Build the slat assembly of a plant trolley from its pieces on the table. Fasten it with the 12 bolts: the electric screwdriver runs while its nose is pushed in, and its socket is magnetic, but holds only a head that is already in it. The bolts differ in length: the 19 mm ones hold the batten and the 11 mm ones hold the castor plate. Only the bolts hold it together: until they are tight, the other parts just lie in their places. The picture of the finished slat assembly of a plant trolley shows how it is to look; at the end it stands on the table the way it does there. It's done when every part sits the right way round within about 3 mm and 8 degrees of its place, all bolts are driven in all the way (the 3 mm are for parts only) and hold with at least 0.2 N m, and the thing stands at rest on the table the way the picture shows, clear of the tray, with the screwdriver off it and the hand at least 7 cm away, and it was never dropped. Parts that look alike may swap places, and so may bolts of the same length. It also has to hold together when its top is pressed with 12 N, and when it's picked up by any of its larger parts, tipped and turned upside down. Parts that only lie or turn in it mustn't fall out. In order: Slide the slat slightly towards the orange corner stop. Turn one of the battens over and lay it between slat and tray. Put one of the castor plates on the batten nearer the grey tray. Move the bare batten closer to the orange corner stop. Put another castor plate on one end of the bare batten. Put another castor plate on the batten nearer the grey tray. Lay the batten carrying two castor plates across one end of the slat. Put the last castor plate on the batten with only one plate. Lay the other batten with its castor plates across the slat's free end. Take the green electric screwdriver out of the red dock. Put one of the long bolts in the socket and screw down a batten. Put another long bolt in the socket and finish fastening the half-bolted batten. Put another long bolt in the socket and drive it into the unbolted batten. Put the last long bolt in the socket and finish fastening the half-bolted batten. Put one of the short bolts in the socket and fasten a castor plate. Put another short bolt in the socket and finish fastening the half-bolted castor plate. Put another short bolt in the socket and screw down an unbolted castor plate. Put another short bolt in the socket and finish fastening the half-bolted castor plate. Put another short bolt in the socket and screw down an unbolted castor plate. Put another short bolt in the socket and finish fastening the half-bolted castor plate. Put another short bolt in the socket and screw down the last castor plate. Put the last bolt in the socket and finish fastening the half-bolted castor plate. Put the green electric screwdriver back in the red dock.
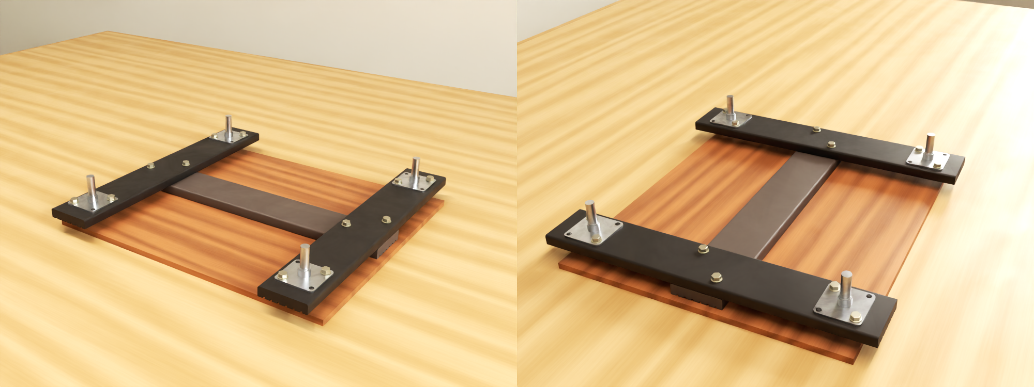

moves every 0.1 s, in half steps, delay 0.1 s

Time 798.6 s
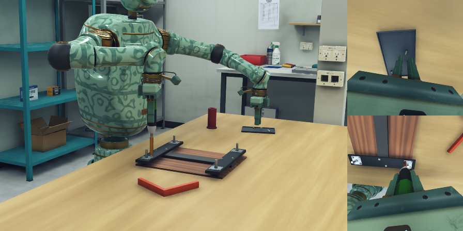C511 R484581656500600500489500401030e413526639 L598614797500600500545500589013e554538851

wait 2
L500498500499500498503
hold
L499498503500500500497
hold
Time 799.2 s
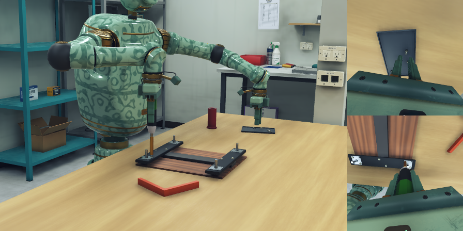C511 R484581656500600500489500401030e413526639 L598613797500600499545500589016e554538852

hold
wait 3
L497500499
L496504500500498500503
L493508504500496500500
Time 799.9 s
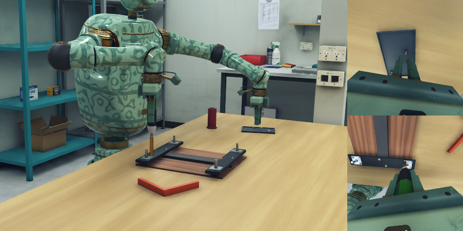C511 R484581656500600500489500401030e413526639 L598613797500600500545500589013e554538852

L493510504500496500496
L497510502
L498510501
L500512500500500500506
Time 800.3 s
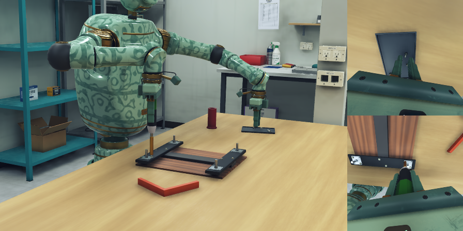C511 R484581656500600500489500401030e413526639 L597616798500600500543500590016e554539852

L500512500
L500510500e501498497
L499508503
L498508501
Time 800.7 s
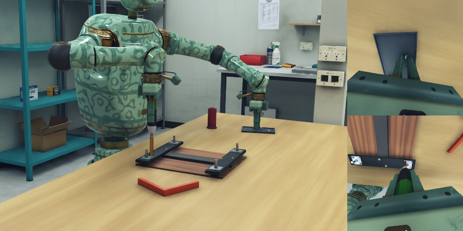C511 R484581656500600500489500401030e413526639 L597618798500600500543500590012e554539851

hold
L500502500
L500502500500500500495
hold
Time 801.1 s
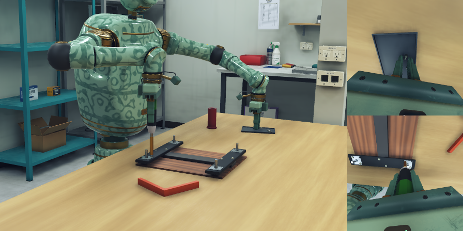C511 R484581656500600500489500401030e413526639 L597619798500600500543500590013e554539851

L499502498497500499497
L500500500500500500500
hold
hold
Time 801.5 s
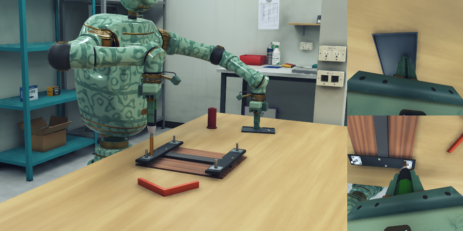C511 R484581656500600500489500401030e413526639 L597619798500600500543500590003e554539851

hold
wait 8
R500496500 L498498501
R500490500 L499494503
R501478502 L500486500
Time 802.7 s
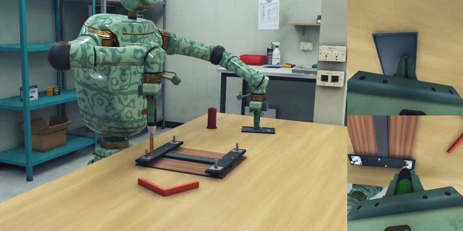C511 R484581656500600500489500401030e413526639 L597619798500600500543500590003e554539851

R501460502 L497478495499506498500
R502446503 L494472487495516496500
R512440511 L487472472491532489500
R527444523 L481476458488548484500
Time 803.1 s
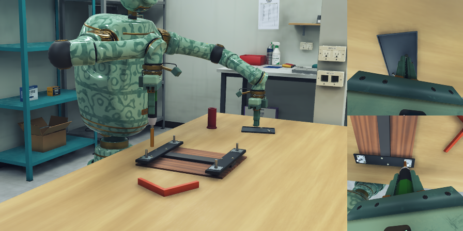C511 R484573657500600500489500401030e414525639 L597614796502600498550501587003e554538852

R548456538 L471484443486566478500
R562470550 L465490437485576472500
R573478563 L462492432484580467500
R580482570 L461490430487582464500
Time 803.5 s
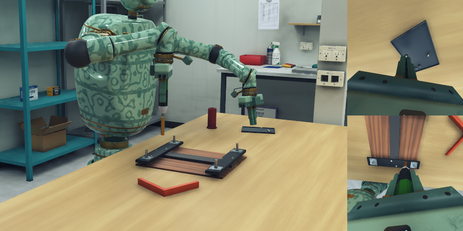C511 R495565665500600500489500401030e427523637 L590611784515598484584496554003e552539856

R584484570 L461488427491580459500
R585486567 L460488428493578455500
R581486569 L460486428497576450500e500512493
R578486571 L460484428500574448500
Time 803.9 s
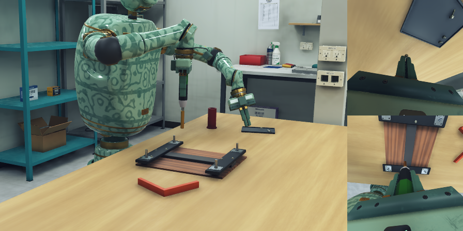C511 R512562679499600500489500401030e450521640 L582609769529589465595469500003e550542857

R579486569 L460486428503570444500
R581488565 L460488428504566443500
R582484567 L460486428508564438500
R584482570e585492564 L458486430511560434500
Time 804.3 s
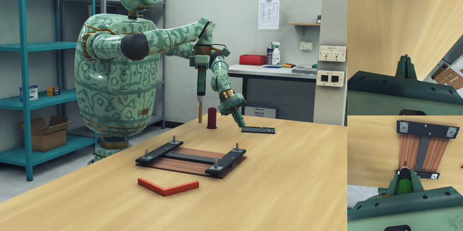C511 R529560693499600500489500401030e470518649 L574606754541576450564436457003e551546853

R581484569 L458486430511556431500
R578490564 L461486430512554429500
R569496553 L461484430517550426500
R554504541 L462486432519544424500e506520435
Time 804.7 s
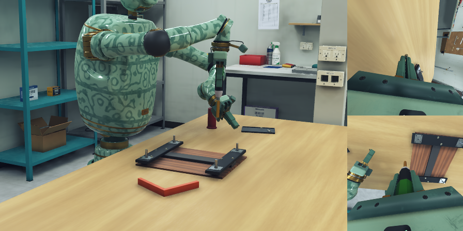C511 R546557707499600500489500401030e487516663 L566604739552558437505424435003e552552844

R532514525 L460484428519540422500
R515518512 L459484431521536421500
R502516503 L456484433523532420500
R499508503 L457482435524526419500
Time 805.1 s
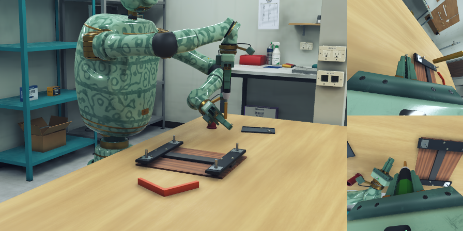C511 R552560712500600500489500401030e493517671 L557601725559536428448448432003e553557829

R500502500 L461486442522520427500e489508419
L469490451518516439500
R497498499 L479492466512510455500
L487494480508506471500
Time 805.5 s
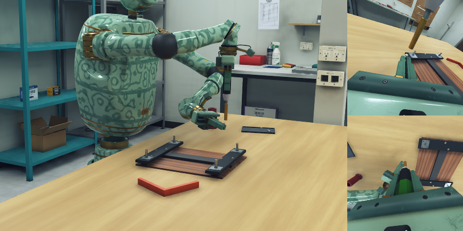C511 R552561712500600500489500401030e493518671 L550599713562516423423491437003e551559813

hold
hold
L498500501500500500500
hold
hold
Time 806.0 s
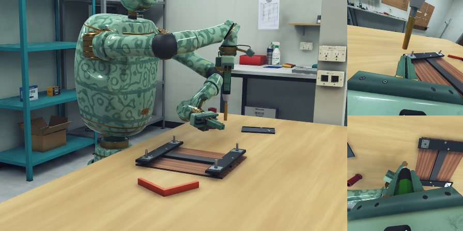C511 R552562712500600500489500401030e493518671 L549598712562513422422500438003e550559809

hold
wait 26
R491500501
R479506501
R478510502
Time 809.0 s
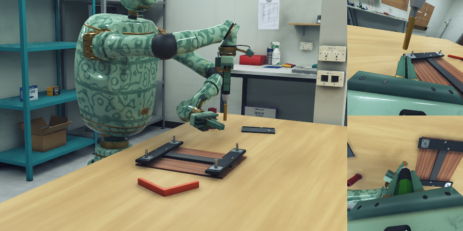C511 R551562712500600500489500401030e493519670 L549599712562513422422500438003e550559809

R488508503
R497506502
R498504501
R498504501
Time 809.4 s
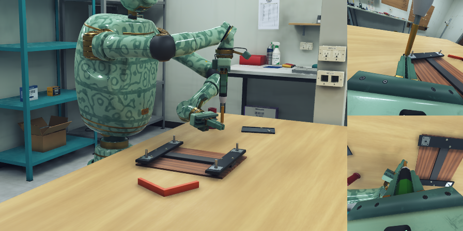C511 R549564712500600500489500401030e492520669 L549598712562513422422500438003e550559809

R500504500
R501506502 L500496500
R498508501
R497508502
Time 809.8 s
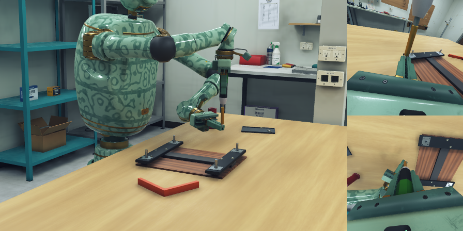C511 R549565712500600500489500401030e492520669 L549599712562514422422500438003e550559809

R496510500
R497510499
R499510498
L498494501
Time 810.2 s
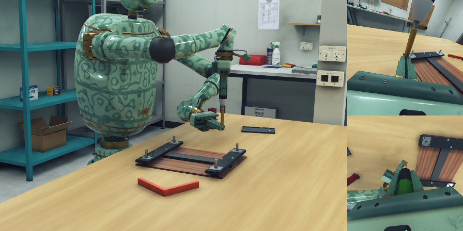C511 R549566712500600500489500401030e491521668 L549599712561513422422500438003e550559809

R498504501
Re502510503
hold
hold
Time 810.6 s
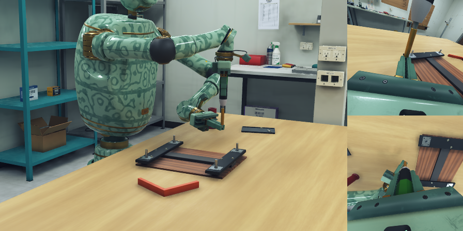C511 R549567712500600500489500401030e492522669 L549599712561513422422500438004e550559809

hold
R498500501
R498496501
R498492501
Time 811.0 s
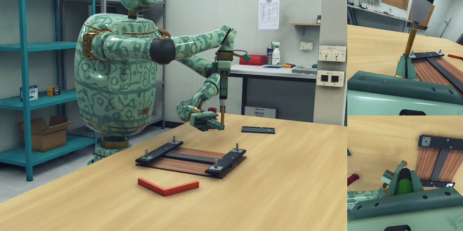C511 R549566712500600500489500401030e492522669 L549599712561513422422500438003e550559809

R497492502
R497494502
hold
hold
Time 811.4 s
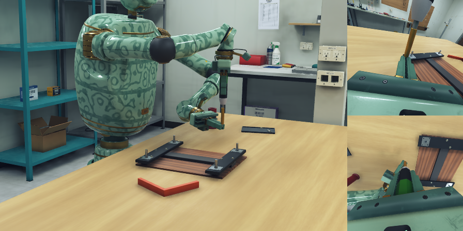C511 R549565712500600500489500401030e492522669 L549598712562512422422500438003e550559809

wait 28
L500502500500500500514
L500502500500500500513
hold
hold
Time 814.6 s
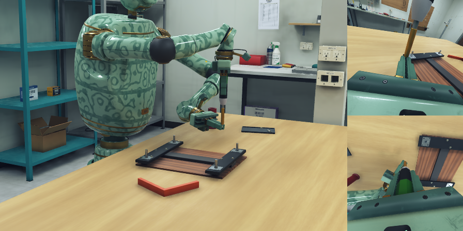C511 R549566712501600500489500401030e492522669 L549598712561512422422500438003e550559809

hold
hold
hold
hold
R498496501
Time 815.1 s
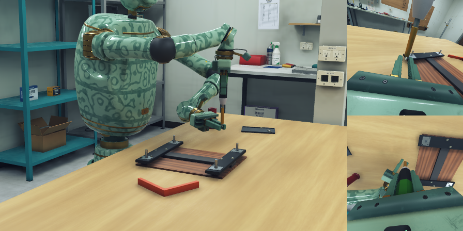C511 R549565712500600500489500401030e492521669 L549599712562513422422500438016e549559809

R498494501
R498488501 L498496501
R498482501 L497496502
R500476496 L497496507500498500497
R501474483 L492496514499498503500
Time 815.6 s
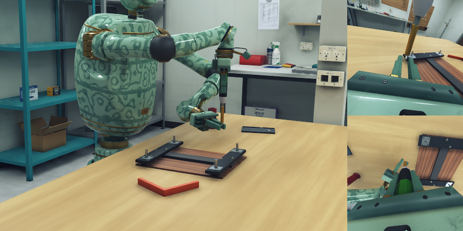C511 R549564712500600500489500401030e492520669 L549598712562512422422500438016e550559809

R506478465 L492498521495498510500
R513486442 L496500531490496525500
R517494421 L505504537482492542500
R519502406 L516506544472486560500e507504560
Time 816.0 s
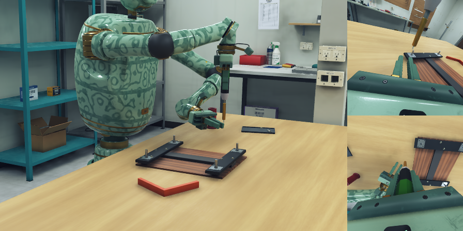C511 R550560705500600500489500401030e490518667 L548598716562515423423491437013e550560814

R519508403 L525508548466482573500
R515514415 L533506548463478580500
R511520434 L535504549464472582500
R505530455 L535506551464468582500e494494570
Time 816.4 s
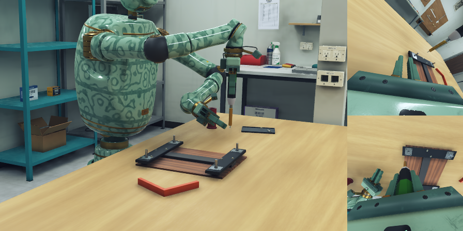C511 R554561688500600501489501401030e487521663 L552600724561527425443450435013e550561828

R504538476 L532506551463466580500
R502544492 L532508551465462579500
R500544500 L532506551466458578500
R498542501 L531506549468454577500e492488548
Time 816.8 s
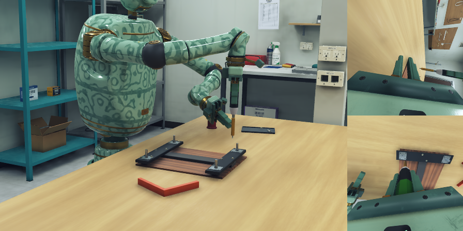C511 R555570679500600500489500401030e486526662 L560601736556545431507414450013e549560842

R500534500 L531506549470452573500
R500524500 L534504550472448572500
R498512501 L532504551474444571500
L531506549474442571500
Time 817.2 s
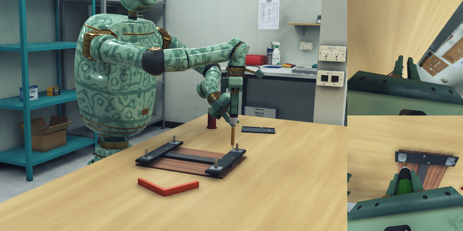C511 R556578679500600500489500401030e486531662 L567602746550560438565426481013e547558851

L531506549476438567500
L534506550478434566500
L532504551480434562500e500482519
L534504550481430559500
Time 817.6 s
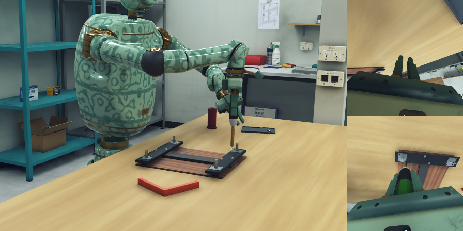C511 R555579679500600500489500401030e485532662 L574604756543573447590467528013e545555857

L532504551484428557500
L532504551486426556500
L532502551488424552500
L530502552490422549500
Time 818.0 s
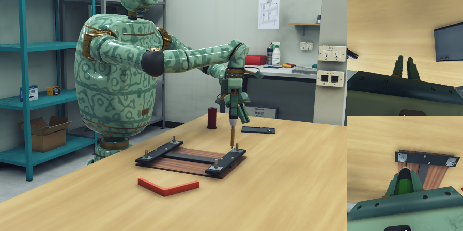C511 R555578679500600500489500401030e485532662 L581605767534584457568509573013e545552860

L530502555492418548500
L529502553494418544500
L530502552495416541500
L533502552498414539500e510480494
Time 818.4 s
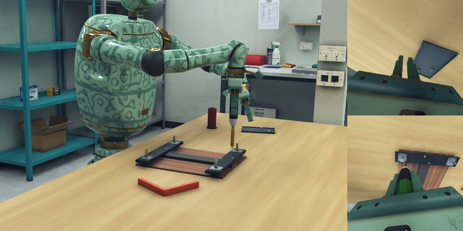C511 R555578679500600500489500401030e485532662 L588605777525592469511529595013e546550861

Re500506504 L533504552502412537500
L532504551504410533500
L530504552506410529500
L530502552507410526500
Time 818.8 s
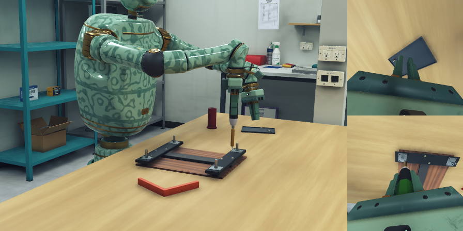C511 R555578679500600500489500401030e485533662 L595606788514597482445523580013e548546859

L529502550509412522500
L525508548512420519500
L520514539511434514500
L515520528508452509500
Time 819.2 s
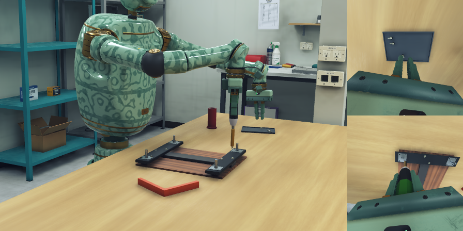C511 R555579679500600500489500401030e485533662 L601608799504600494406506533013e550544856

L506522517506472506500
L503520508
L500514504
L498506501499500498500
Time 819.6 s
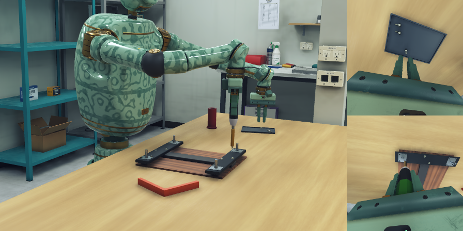C511 R555579679500600500489500401030e485533662 L603612803499600499401500510013e551545853

hold
hold
L500498500
hold
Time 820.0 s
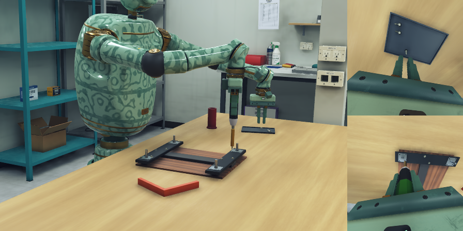C511 R555579679500600500489500401030e485533662 L603613803500600499400500510013e551546853

hold
hold
hold
hold
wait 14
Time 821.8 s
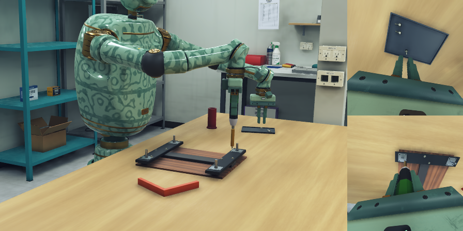C511 R555579679500600500489500401030e485533662 L603613803500600499401500510013e551546853

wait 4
R500498500
R500502500
R500504500
R500504500
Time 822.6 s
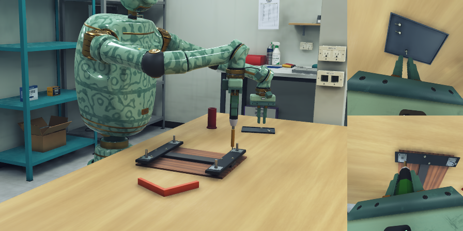C511 R556579679500600500489500401030e485533662 L603613803500600499401500510013e551546853

R500502500
R498500501
R498502501
R498502501
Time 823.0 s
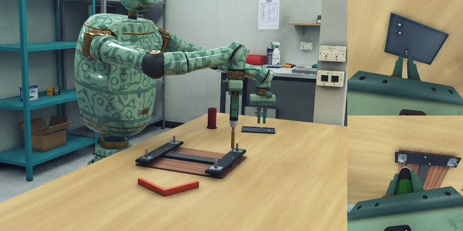C511 R556580679500600500489500401030e486534663 L603613803500600499401500510013e551546853

R498504501
R498502501
R500502500
R500502500
